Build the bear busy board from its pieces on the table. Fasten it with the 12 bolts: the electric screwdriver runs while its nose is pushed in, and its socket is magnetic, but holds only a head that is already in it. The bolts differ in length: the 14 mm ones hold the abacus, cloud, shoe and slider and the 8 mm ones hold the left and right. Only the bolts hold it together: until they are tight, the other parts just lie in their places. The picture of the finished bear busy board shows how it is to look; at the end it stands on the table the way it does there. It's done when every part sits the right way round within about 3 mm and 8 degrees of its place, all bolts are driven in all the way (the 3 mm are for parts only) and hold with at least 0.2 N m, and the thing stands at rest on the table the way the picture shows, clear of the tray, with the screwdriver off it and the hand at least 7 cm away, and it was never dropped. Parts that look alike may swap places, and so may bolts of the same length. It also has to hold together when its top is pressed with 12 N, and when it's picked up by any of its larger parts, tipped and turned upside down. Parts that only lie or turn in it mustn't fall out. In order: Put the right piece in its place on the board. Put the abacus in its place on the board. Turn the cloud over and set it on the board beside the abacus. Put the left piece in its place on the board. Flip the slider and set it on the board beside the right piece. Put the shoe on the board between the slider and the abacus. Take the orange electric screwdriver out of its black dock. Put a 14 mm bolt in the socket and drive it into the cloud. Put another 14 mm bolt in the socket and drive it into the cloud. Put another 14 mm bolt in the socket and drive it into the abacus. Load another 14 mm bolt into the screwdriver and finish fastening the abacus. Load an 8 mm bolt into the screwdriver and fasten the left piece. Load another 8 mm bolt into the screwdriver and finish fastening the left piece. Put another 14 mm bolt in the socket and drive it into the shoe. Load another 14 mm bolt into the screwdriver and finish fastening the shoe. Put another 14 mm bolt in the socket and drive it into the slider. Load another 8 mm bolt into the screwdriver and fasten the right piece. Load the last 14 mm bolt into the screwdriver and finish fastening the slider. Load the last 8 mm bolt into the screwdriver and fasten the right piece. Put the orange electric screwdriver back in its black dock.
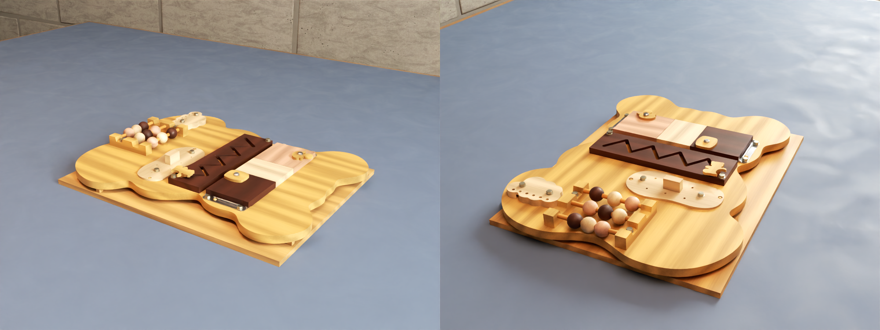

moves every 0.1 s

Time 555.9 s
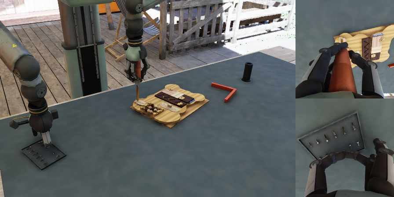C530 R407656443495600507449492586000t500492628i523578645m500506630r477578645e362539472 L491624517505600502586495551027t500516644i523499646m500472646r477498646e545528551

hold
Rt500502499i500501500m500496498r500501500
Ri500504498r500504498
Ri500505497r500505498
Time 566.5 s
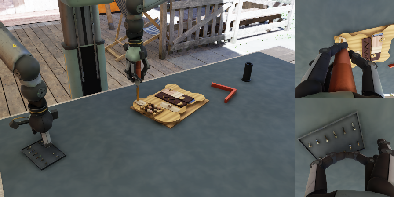C530 R407656443495600507449492586000t500493628i523586641m500506630r477586641e362539472 L491624517505600502586495551027t500516644i523499646m500472646r477498646e545530552

hold
hold
hold
hold
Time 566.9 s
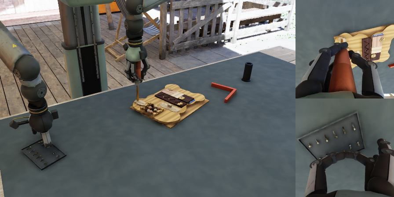C530 R407656443495600507449492586000t500493628i523586641m500506630r477586641e362539472 L491624517505600502586495551027t500516644i523499646m500472646r477498646e545530552

hold
hold
hold
hold
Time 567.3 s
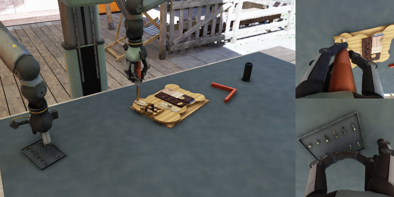C530 R407656443495600507449492586000t500493628i523586641m500506630r477586641e362539472 L491624517505600502586495551027t500516644i523499646m500472646r477498646e545530552

hold
Rm500497499
L499502502
hold
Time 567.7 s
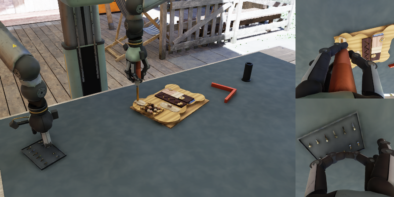C530 R407656443495600507449492586000t500493628i523586641m500506630r477586641e362539472 L491624517505600502586495551027t500516644i523499646m500472646r477498646e545530552

Rm500496499
hold
hold
hold
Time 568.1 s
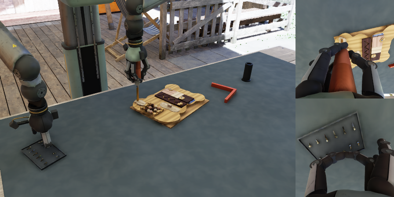C530 R407656443495600507449492586000t500492628i523586641m500505630r477586641e362539472 L491624517505600502586495551027t500516644i523499646m500472646r477498646e545530552

hold
hold
hold
hold
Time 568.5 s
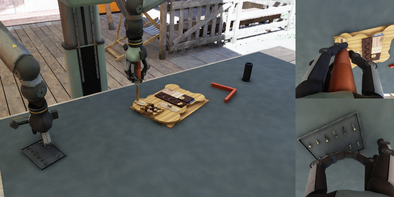C530 R407656443495600507449492586000t500492628i523586641m500505630r477586641e362539472 L491624517505600502586495551027t500516644i523499646m500472646r477498646e545530552

hold
hold
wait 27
Lt500482492
hold
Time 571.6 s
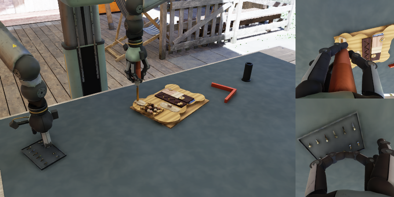C530 R407656443495600507449492586000t500492628i523586641m500505630r477586641e362539472 L491624517505600502586495551027t500516644i523499646m500472646r477498646e545530552

L499499502
L499497502e500493498
L499497502
hold
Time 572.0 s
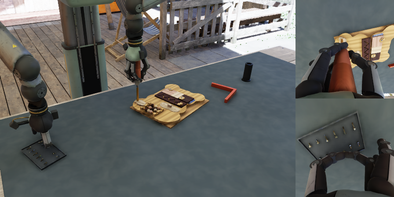C530 R407656443495600507449492586000t500492628i523586641m500505630r477586641e362539472 L491624517505600502586495551027t500516644i523499646m500472646r477498646e545528551

hold
hold
hold
hold
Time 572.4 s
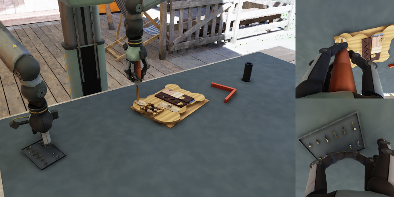C530 R407656443495600507449492586000t500492628i523586641m500505630r477586641e362539472 L491624517505600502586495551027t500516644i523499646m500472646r477498646e545528551

hold
hold
hold
L500499501
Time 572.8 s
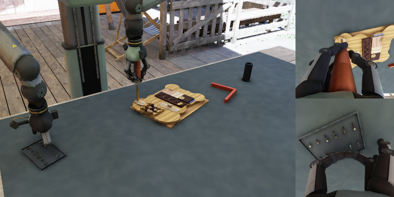C530 R407656443495600507449492586000t500492628i523586641m500505630r477586641e362539472 L491624517505600502586495551027t500516644i523499646m500472646r477498646e545528551

L500500501
L500501502
L500502502
hold
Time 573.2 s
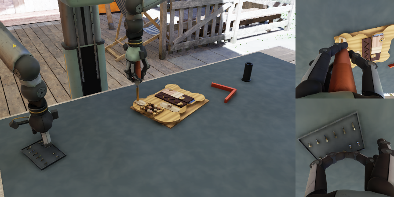C530 R407656443495600507449492586000t500492628i523586641m500505630r477586641e362539472 L491624517505600502586495551027t500516644i523499646m500472646r477498646e545529551

hold
hold
L500502502
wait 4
Le500516505
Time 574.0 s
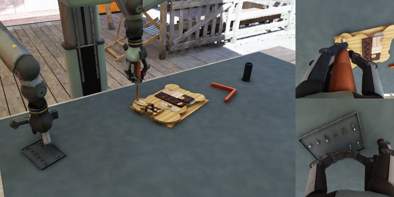C530 R407656443495600507449492586000t500492628i523586641m500505630r477586641e362539472 L491624517505600502586495551027t500516644i523499646m500472646r477498646e545529551

Le500516505
Le500514505
hold
L500502502
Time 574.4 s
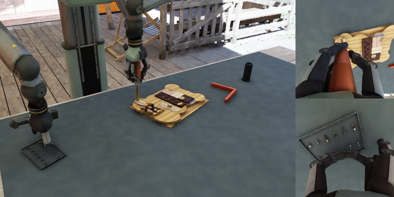C530 R407656443495600507449492586000t500492628i523586641m500505630r477586641e362539472 L491624517505600502586495551027t500516644i523499646m500472646r477498646e545532553

hold
hold
hold
hold
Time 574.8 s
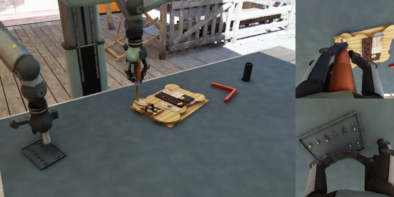C530 R407656443495600507449492586000t500492628i523586641m500505630r477586641e362539472 L491625517505600502586495551027t500516644i523499646m500472646r477498646e545532553

hold
hold
hold
hold
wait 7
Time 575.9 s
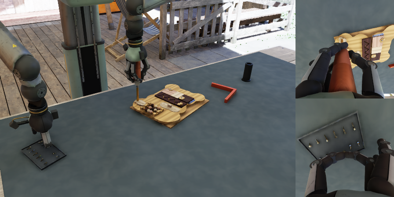C530 R407656443495600507449492586000t500492628i523586641m500505630r477586641e362539472 L491625517505600502586495551027t500516644i523499646m500472646r477498646e545532553

hold
hold
hold
hold
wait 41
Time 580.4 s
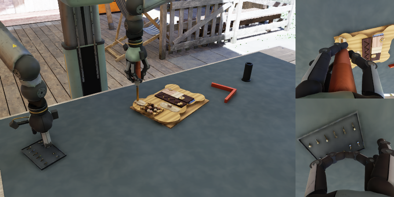C530 R407656443495600507449492586000t500492628i523586641m500505630r477586641e362539472 L491625517505600502586495551027t500516644i523499646m500472646r477498646e545532553

hold
hold
hold
hold
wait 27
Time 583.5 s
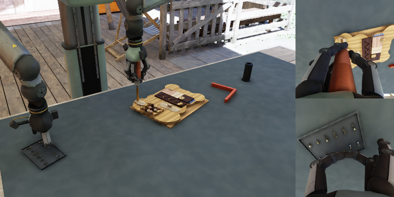C530 R407656443495600507449492586000t500492628i523586641m500505630r477586641e362539472 L491625517505600502586495551027t500516644i523499646m500472646r477498646e545532553

hold
hold
hold
hold
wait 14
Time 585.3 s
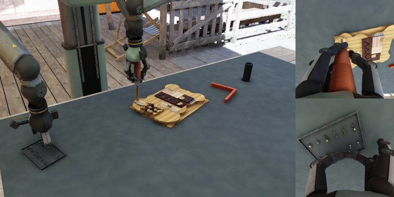C530 R407656443495600507449492586000t500492628i523586641m500505630r477586641e362539472 L491625517505600502586495551027t500516644i523499646m500472646r477498646e545532553

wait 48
Li500501499
hold
Li500501500
hold
hold
hold
hold
hold
hold
hold
hold
Rm500497499
hold
hold
hold
hold
hold
hold
hold
hold
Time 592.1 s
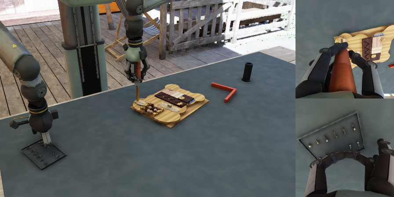C530 R407656443495600507449492586000t500492628i523586641m500505630r477586641e362539472 L491625517505600502586495551027t500516644i523499646m500472646r477498646e545532553

hold
hold
hold
hold
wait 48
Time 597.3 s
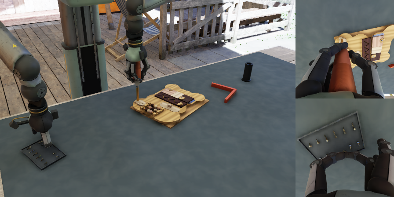C530 R407656443495600507449492586000t500492628i523586641m500505630r477586641e362539472 L491625517505600502586495551027t500516644i523499646m500472646r477498646e545532553

hold
hold
hold
hold
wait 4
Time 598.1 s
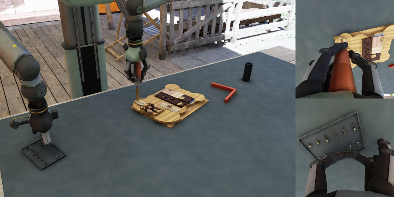C530 R407656443495600507449492586000t500492628i523586641m500505630r477586641e362539472 L491625517505600502586495551027t500516644i523499646m500472646r477498646e545532553

hold
hold
hold
hold
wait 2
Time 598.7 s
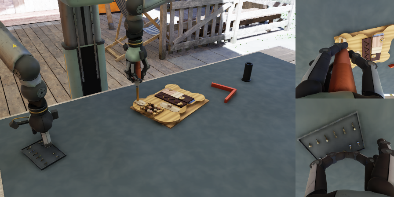C530 R407656443495600507449492586000t500492628i523586641m500505630r477586641e362539472 L491625517505600502586495551027t500516644i523499646m500472646r477498646e545532553

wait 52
L500502502
hold
hold
Lr500501499
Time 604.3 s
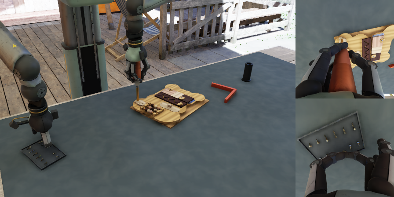C530 R407656443495600507449492586000t500492628i523586641m500505630r477586641e362539472 L491625517505600502586495551027t500516644i523499646m500472646r477498646e545532553

hold
hold
L500502501
Lr500501500
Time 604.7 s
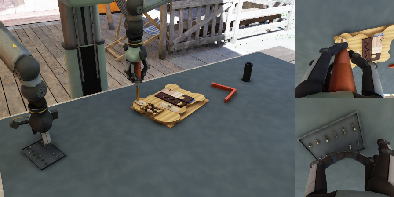C530 R407656443495600507449492586000t500492628i523586641m500505630r477586641e362539472 L491625517505600502586495551027t500516644i523499646m500472646r477498646e545533553

L499502502
hold
hold
hold
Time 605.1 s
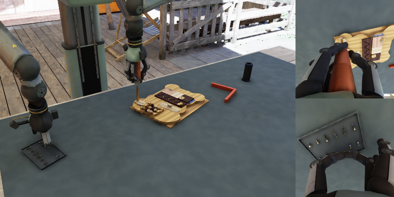C530 R407656443495600507449492586000t500492628i523586641m500505630r477586641e362539472 L490625517505600502586495551027t500516644i523499646m500472646r477498646e545533552

hold
hold
hold
hold
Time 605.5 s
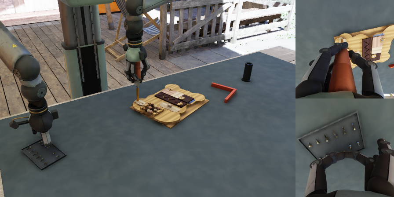C530 R407656443495600507449492586000t500492628i523586641m500505630r477586641e362539472 L490625517505600502586495551027t500516644i523499646m500472646r477498646e545533552

Le500511504
hold
L500502502
hold
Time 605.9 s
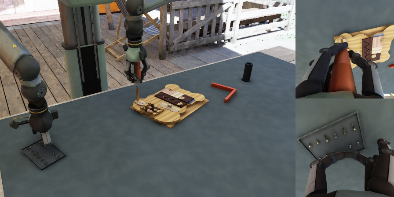C530 R407656443495600507449492586000t500492628i523586641m500505630r477586641e362539472 L490625517505600502586495551027t500516644i523499646m500472646r477498646e545535553

hold
hold
hold
hold
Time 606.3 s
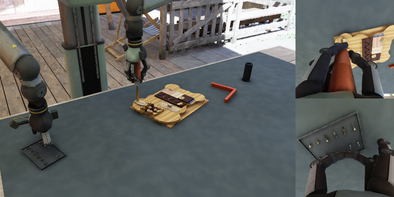C530 R407656443495600507449492586000t500492628i523586641m500505630r477586641e362539472 L490625517505600502586495551027t500516644i523499646m500472646r477498646e545535553

hold
hold
hold
L500502501
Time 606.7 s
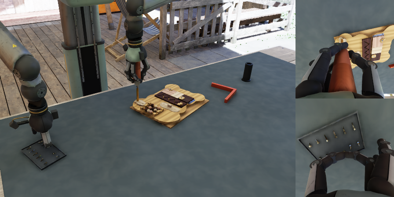C530 R407656443495600507449492586000t500492628i523586641m500505630r477586641e362539472 L490625517505600502586495551027t500516644i523499646m500472646r477498646e545535553

hold
hold
hold
hold
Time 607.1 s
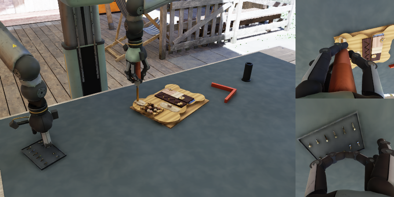C530 R407656443495600507449492586000t500492628i523586641m500505630r477586641e362539472 L491625517505600502586495551027t500516644i523499646m500472646r477498646e545535553

hold
hold
hold
hold
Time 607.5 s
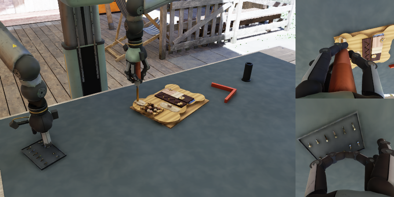C530 R407656443495600507449492586000t500492628i523586641m500505630r477586641e362539472 L491625517505600502586495551027t500516644i523499646m500472646r477498646e545535553

hold
L500502502
hold
hold
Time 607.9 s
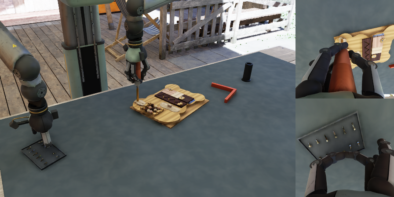C530 R407656443495600507449492586000t500492628i523586641m500505630r477586641e362539472 L491625517505600502586495551027t500516644i523499646m500472646r477498646e545535553

hold
hold
Li500501499
hold
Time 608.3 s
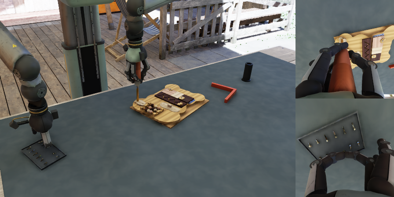C530 R407656443495600507449492586000t500492628i523586641m500505630r477586641e362539472 L491625517505600502585495552027t500516644i523500646m500472646r477499646e545535553

hold
hold
hold
hold
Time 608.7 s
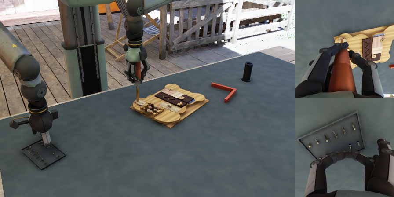C530 R407656443495600507449492586000t500492628i523586641m500505630r477586641e362539472 L491625517505600502586495551027t500516644i523500646m500472646r477499646e545535554

hold
hold
hold
hold
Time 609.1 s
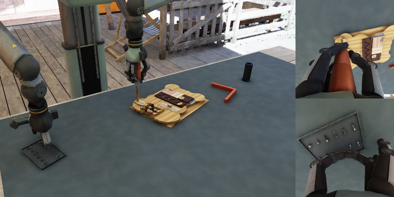C530 R407656443495600507449492586000t500492628i523586641m500505630r477586641e362539472 L491625517505600502586495551027t500516644i523500646m500472646r477499646e545535554

hold
hold
hold
hold
hold
hold
hold
hold
hold
Li500499500
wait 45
Lm500526491
hold
hold
hold
hold
hold
hold
hold
hold
hold
hold
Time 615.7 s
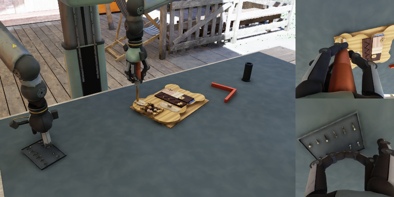C530 R407656443495600507449492586000t500492628i523586641m500505630r477586641e362539472 L491625517505600502586495551027t500516644i523500646m500472646r477499646e545535554

R500492501 L500498502
R500481501500501500500 L500493502e500492498
R501474500500505499500 L500487502e501483496
R501475500500511498500 L500479502e502474495
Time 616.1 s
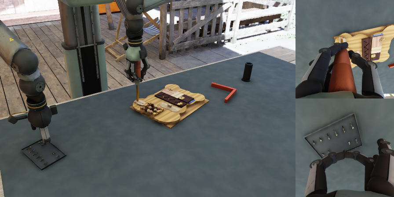C530 R408649443496600507452492587000t500492628i523586641m500505630r477586641e359535471 L491623517505600502586495551027t500516644i523499646m500471647r477498646e545531553

R501482502502519498500 L500473501t500481492i500501501e502467494
R503486501503527497500 L499466497499500501500e501458493
R503491501505532497500 L494469489498500503500i500501500e498459493
R503494500506536496500 L486477480496500507500e495466493
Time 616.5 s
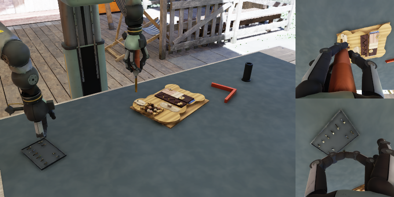C530 R409643443504599512487489599000t500492628i523586641m500505630r477586641e354534473 L489610515503600500586497551027t500516644i523499647m500471647r477498646e546515550

R505495500507537496500e493506504 L479486471495500510500e495481494
R505496501508536497500 L475494466493500511500
R504496501510536498500 L474497464492500512500
R505493499511536498500 L475495463492500513500
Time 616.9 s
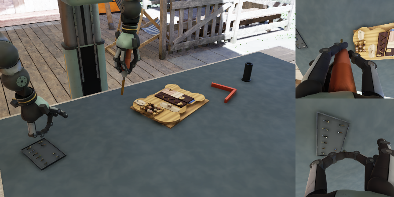C530 R411641442517597518541477588000t500492628i523586641m500505630r477586641e351536475 L478607500487599491585516551027t500516644i523499646m500471647r477498646e544512548

R504496501512536499500 L475497465492500514500
R504495500513536500500 L473498464491500513500e495514496
R503495500514536500500 L472500464491500513500
R503495500515534500500 L473499464492500513500
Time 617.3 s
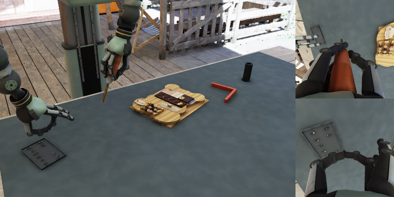C530 R413640442529593524579462548000t500492628i523586641m500505630r477586641e349540477 L466607484468593480580537547027t500516644i523499646m500471647r477498646e541519546

R503495499516534501500e503504501 L474499463492500513500
R505496501517534502500 L473498461491500513500
R505495501518533502500 L473497461491499513500
R504496502520532502500 L472496464492499512500e481517490
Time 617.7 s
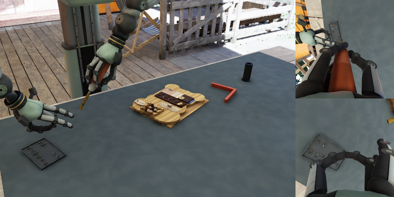C530 R415638442541586529591459493000t500492628i523586641m500505630r477586641e349542478 L453606466451582470570557542027t500516644i523499646m500471647r477498646e536527543

R504495501521532503500 L474500470494500510500
R504496501522531503500 L478505477495500507500
R504496501522530504500 L482510486
R505495501523530504500e509506497 L484512491
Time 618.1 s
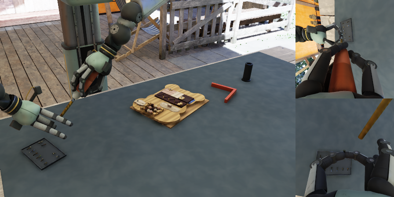C530 R417637441553578534576475440000t500492628i523586641m500505630r477586641e352546478 L443609455443575466564567539027t500516644i523499646m500471647r477498646e527533539

R504495501522526504500 L489509496499500501500
R503495501520522504500e510501496 L496503500
R503496502514515503500
hold
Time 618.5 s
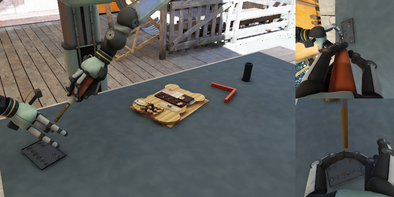C530 R418635441560571537552499415000t500492628i523586641m500505630r477586641e354546477 L440611453442574465563567538027t500516644i523499646m500471647r477498646e524536538

R500499503501501500500
hold
hold
hold
